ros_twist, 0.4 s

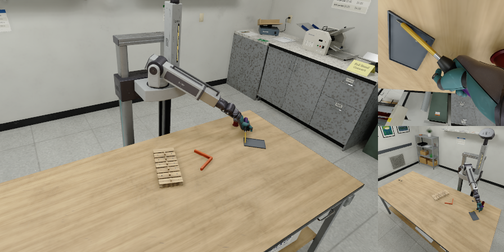R 560 517 821, 70 71 -5, -18 10 -98, 0, tips 36 64 102, 19 31 74, 5 29 74, -8 26 68, -20 28 67. Base. Camera 1591 -749 1815, -69 47 -55, 53 85 6

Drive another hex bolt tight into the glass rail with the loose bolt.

twist: {linear: {x: 0.018, y: -0.015, z: 0.000}, angular: {x: 0.00, y: 0.00, z: 0.00}}
gripper: {position: 0.000}
thumb: {thumb_x: -0.003, thumb_y: 0.003, thumb_z: -0.002}
index: {index_x: 0.000, index_y: 0.000, index_z: 0.000}
middle: {middle_x: 0.000, middle_y: 0.000, middle_z: 0.000}
ring: {ring_x: 0.000, ring_y: 0.000, ring_z: 0.000}
little: {little_x: 0.000, little_y: 0.000, little_z: 0.000}
cmd_vel: {linear: {x: 0.000, y: 0.000}, angular: {z: 0.000}}
